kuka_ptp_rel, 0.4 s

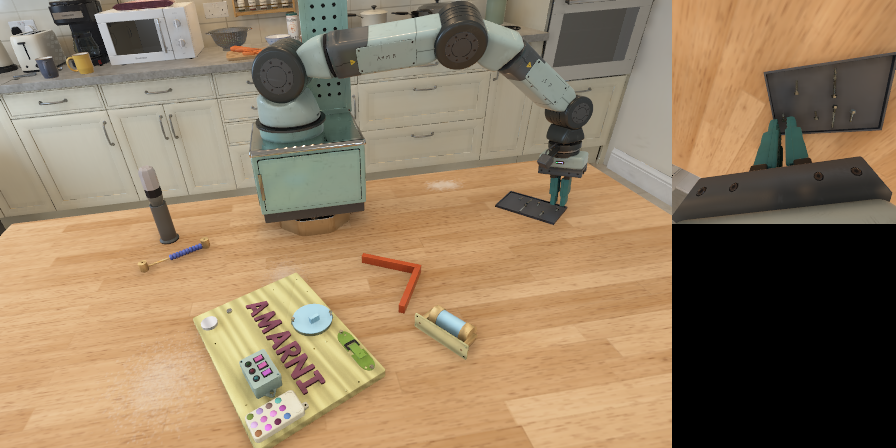R joints -72 76 19 56 -31 47 -35, 123 612 33, 9 8 -99, -74 -66 -12, 11. Camera 945 -31 575, -84 8 -54, 13 99 -7

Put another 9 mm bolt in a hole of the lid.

PTP_REL {A1 -0.32, A2 2.10, A3 -0.19, A4 -2.15, A5 0.36, A6 0.00, A7 0.89}
